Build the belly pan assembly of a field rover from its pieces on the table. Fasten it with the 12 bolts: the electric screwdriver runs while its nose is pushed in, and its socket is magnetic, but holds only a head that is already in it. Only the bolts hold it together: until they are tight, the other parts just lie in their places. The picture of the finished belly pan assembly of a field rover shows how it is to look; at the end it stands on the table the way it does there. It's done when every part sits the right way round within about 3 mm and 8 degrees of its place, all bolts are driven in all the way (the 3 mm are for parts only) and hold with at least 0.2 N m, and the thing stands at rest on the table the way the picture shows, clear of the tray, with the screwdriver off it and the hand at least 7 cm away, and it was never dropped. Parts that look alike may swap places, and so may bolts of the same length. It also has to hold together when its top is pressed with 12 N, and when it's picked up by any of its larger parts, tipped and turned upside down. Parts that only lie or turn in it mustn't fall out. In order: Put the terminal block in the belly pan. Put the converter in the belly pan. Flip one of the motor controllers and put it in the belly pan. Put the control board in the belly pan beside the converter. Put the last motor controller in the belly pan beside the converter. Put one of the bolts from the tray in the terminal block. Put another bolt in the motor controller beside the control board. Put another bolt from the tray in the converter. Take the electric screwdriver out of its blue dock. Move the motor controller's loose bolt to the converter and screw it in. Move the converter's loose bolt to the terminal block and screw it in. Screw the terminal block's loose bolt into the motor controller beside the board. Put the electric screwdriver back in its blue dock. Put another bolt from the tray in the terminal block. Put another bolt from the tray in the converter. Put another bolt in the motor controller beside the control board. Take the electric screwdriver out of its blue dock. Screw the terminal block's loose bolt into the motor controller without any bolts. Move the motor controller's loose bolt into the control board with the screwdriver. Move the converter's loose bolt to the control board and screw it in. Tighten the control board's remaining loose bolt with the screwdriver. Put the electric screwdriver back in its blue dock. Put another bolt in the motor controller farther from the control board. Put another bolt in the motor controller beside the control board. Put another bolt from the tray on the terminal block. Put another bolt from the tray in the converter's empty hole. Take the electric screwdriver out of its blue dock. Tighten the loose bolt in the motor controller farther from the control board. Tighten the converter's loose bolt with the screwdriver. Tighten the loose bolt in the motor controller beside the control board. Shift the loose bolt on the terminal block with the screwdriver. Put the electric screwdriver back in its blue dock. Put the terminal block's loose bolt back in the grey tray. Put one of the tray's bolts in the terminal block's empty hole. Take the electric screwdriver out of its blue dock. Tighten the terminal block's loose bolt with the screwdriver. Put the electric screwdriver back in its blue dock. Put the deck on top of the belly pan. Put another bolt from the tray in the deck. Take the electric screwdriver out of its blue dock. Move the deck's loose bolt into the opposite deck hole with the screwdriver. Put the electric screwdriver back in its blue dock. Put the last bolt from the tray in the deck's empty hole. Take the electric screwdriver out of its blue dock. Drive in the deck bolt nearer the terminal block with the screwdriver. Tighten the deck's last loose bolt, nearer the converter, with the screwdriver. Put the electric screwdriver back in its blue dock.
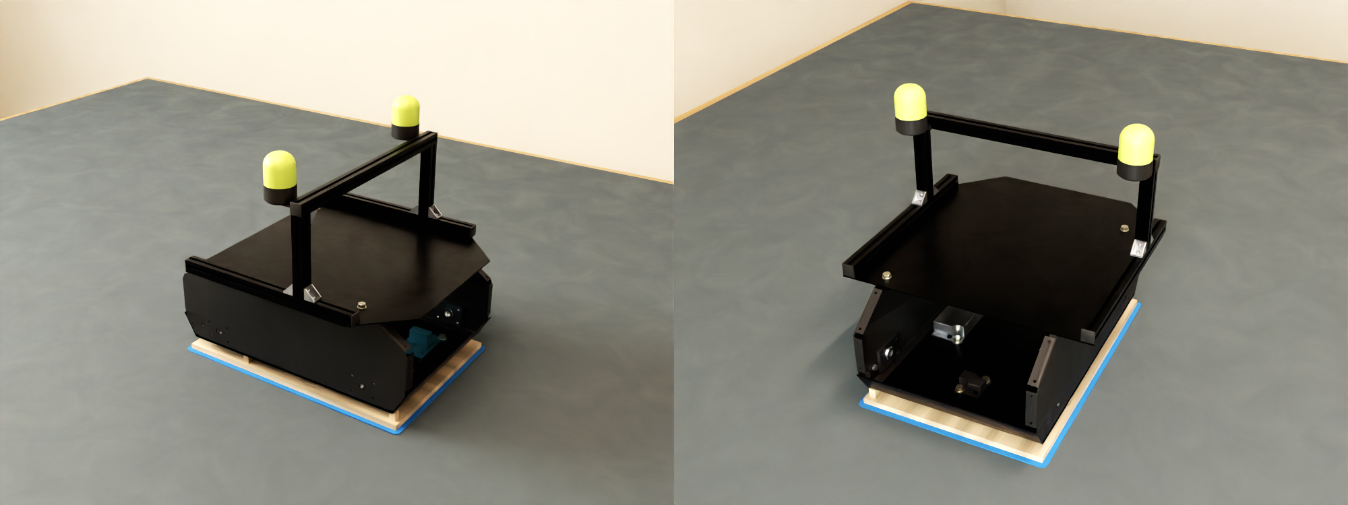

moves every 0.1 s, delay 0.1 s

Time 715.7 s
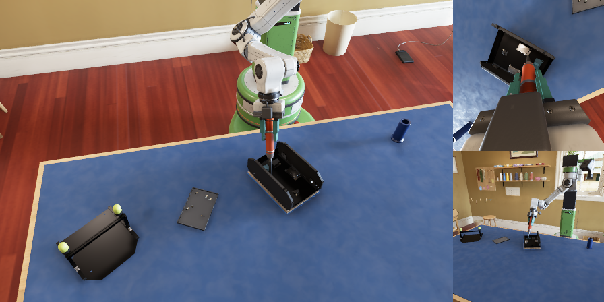C548 R540723460506593463404515522030e518687561

R504485478516493505500e489461444
R504484473517498504500
R504487474515500503500
R504492478512500502500
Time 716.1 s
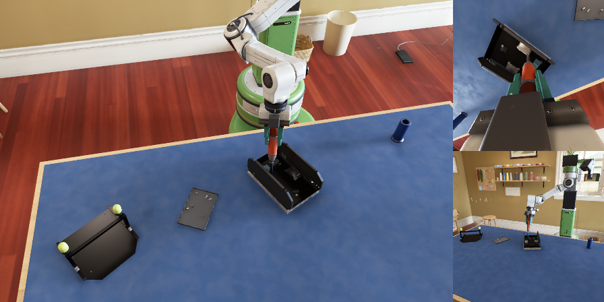C548 R542717450501599487401503516030e517671536

R502495485509500502500
R501497491506500501500
R500499496
hold
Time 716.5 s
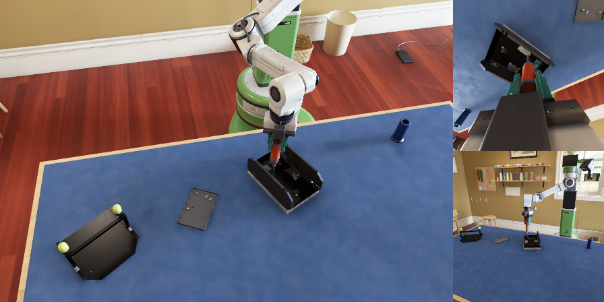C548 R543716444500600500401500516030e520666527

hold
R500498501500500501500
hold
R500499500
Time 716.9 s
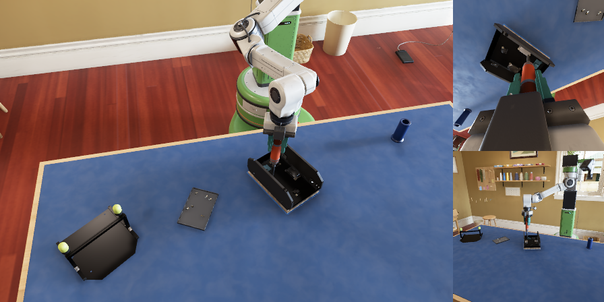C548 R543716444499600499401499516030e520666527

hold
hold
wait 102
R499498501500500499500
R494496504497500496500
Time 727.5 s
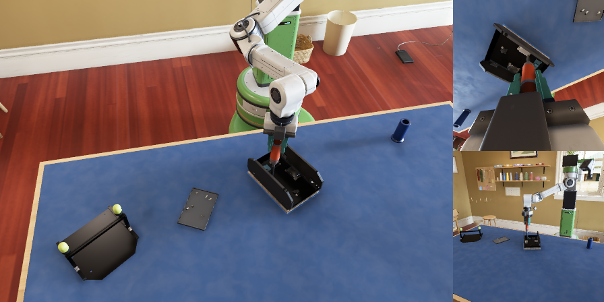C548 R543716444499600499401499516030e520666527

R489494507495500495500
R491495506496500496500
R498498502
R501499500500500500500
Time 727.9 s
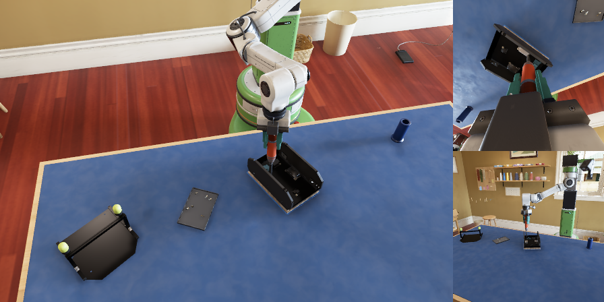C548 R540715446505600494401506515030e518668532

hold
hold
hold
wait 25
R499502500502500499500
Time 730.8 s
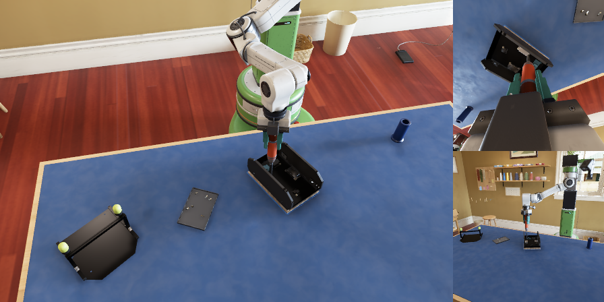C548 R540715446504600494401505516030e518668532

R498507498505500498500
R498509498506500499500
R500509500e502498495
R501508501
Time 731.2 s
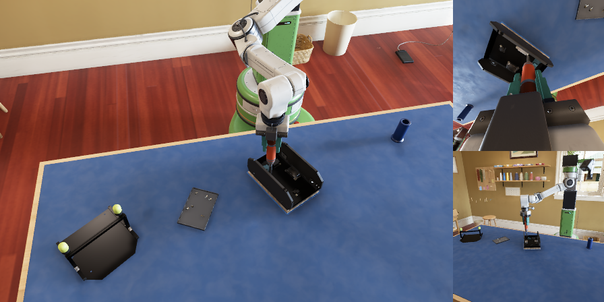C548 R540719446506600501401506516030e519667529

R501506500
R500504500
hold
R500500500
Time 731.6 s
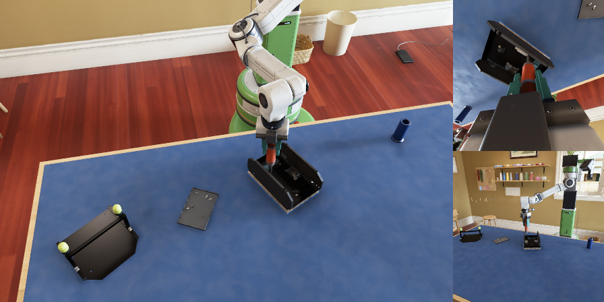C548 R540721446506600501401506516030e520668529

R500500500
hold
R500501500
hold
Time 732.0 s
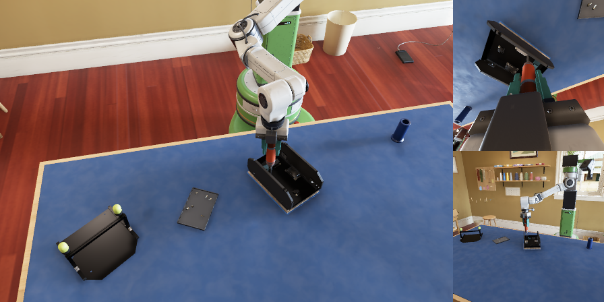C548 R540721446506600501401506516030e520668529

hold
R500501501499500500500
R500501503498500500500
R500501504498500500500
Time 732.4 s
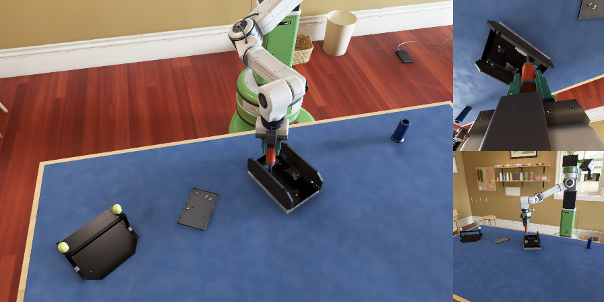C548 R540721446506600500401506516030e520668530

R501501504498500500500
R502501503498500501500
R502501504
R502501503498500501500
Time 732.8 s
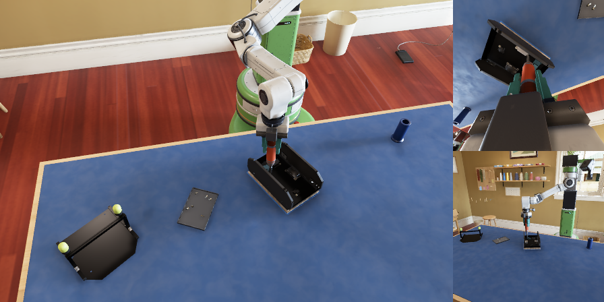C548 R540721447505600497401506516030e519670532

R503501503498500501500
R503501502499500502500
R504500502499500502500
R503500502
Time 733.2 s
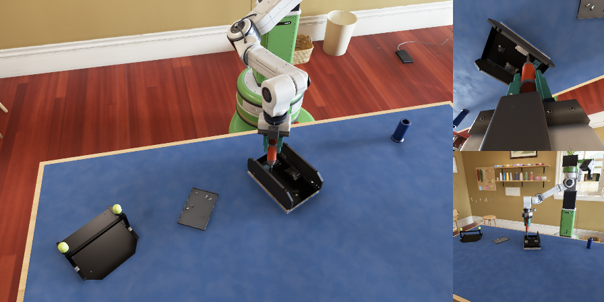C548 R541721448503600495401504516030e518671534

hold
hold
hold
hold
hold
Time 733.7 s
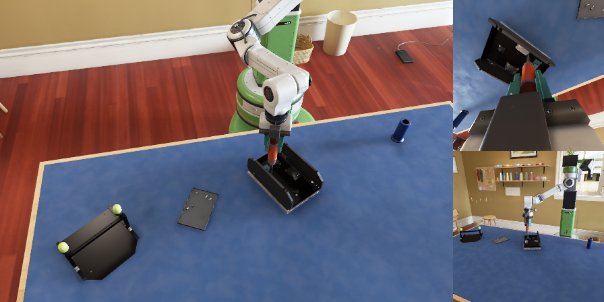C548 R542721449502600494401503516030e518672535

R500500500
R499499499501500499500
R498498499
R499498499
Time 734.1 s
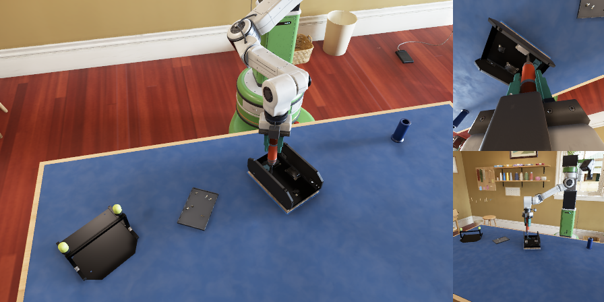C548 R541721448503600495401504516030e518672534

hold
R500499500
R500500500
R499500500
hold
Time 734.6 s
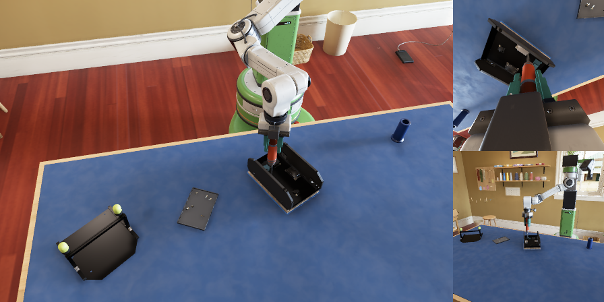C548 R541721448503600495401504516030e518672534

R500501501
R500501501500500500500
hold
hold
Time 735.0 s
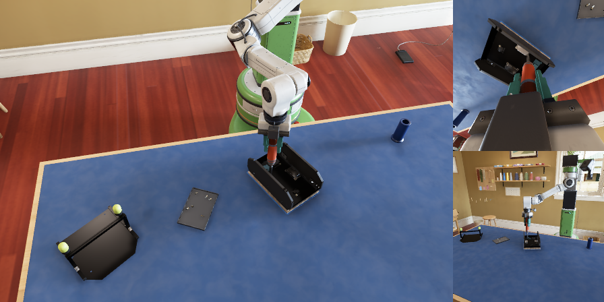C548 R541721448504600495401504515030e518672534

hold
hold
hold
hold
hold
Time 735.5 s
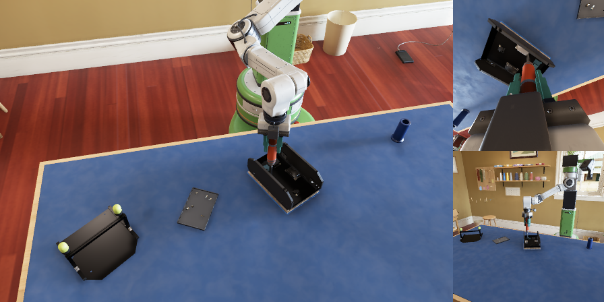C548 R541721448504600495401504516030e518672534

hold
hold
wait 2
R501499501
R501497500
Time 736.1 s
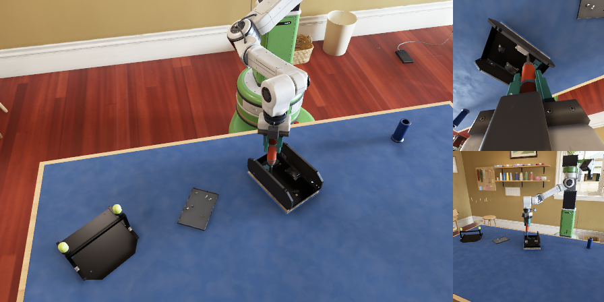C548 R541721448504600495401504516030e518672534

hold
hold
R500499500
R501500500
hold
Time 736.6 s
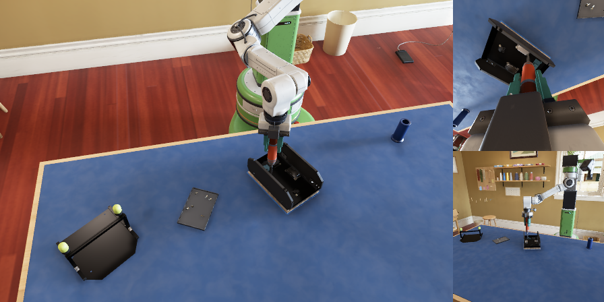C548 R541721448503600495401504516030e518672534

R500500500
R499500500
R498500500
R499500501
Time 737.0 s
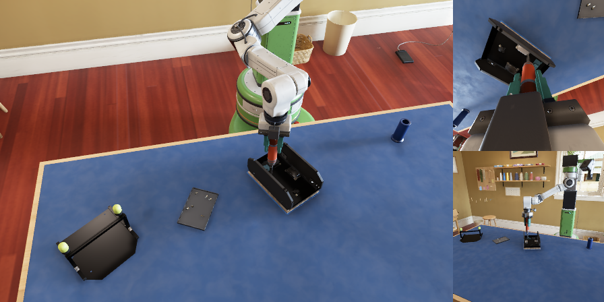C548 R541721448504600495401504515030e519672534

R500501501
hold
hold
hold
